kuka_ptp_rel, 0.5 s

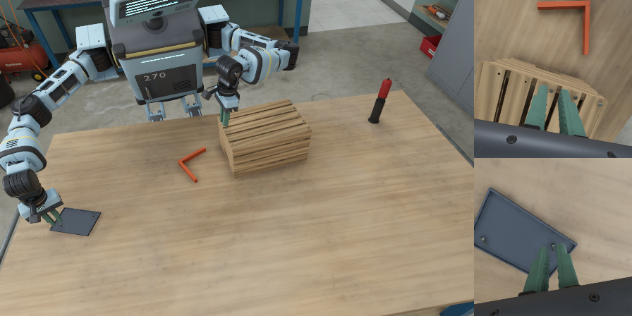R joints 106 50 -81 56 84 -84 -15, 606 -492 46, -1 0 -100, 34 -94 -1, 12. L joints 116 42 -73 110 95 -96 -17, 481 157 203, 2 -16 -99, -100 -9 -1, 16. Torso joints 368. Base. Camera 1342 -26 931, -66 17 -73, 30 95 -4

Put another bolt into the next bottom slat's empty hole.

R: PTP_REL {A1 0.39, A2 0.15, A3 0.93, A4 -0.45, A5 -0.46, A6 -1.17, A7 -23.72}
L: PTP_REL {A1 2.82, A2 -1.01, A3 2.10, A4 -1.61, A5 2.93, A6 -3.18, A7 0.38}
